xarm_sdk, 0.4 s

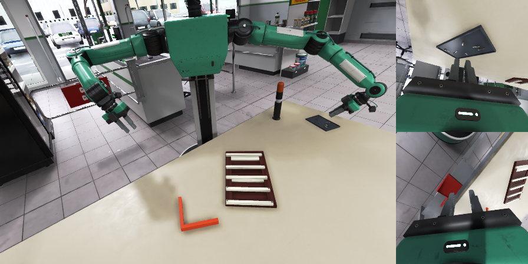R 482 -356 190, 0 41 -91, 0 91 41, 33. L 329 699 65, -35 -58 -74, 87 -49 -3, 13. Base. Camera 1260 6 643, -84 -5 -55, 1 99 -11
right.set_servo_cartesian([482.2, -355.8, 190.5, 155.7, 0.1, 179.7])
right.set_gripper_position(251)
left.set_servo_cartesian([328.9, 698.9, 65.4, -178.0, 42.4, 61.9])
left.set_gripper_position(103)
base.move(0.0, 0.0, 0.0)

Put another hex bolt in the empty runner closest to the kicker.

right.set_servo_cartesian([483.0, -355.8, 189.8, 155.6, 0.1, 179.7])
left.set_servo_cartesian([324.6, 703.9, 31.4, -178.9, 45.4, 60.6])
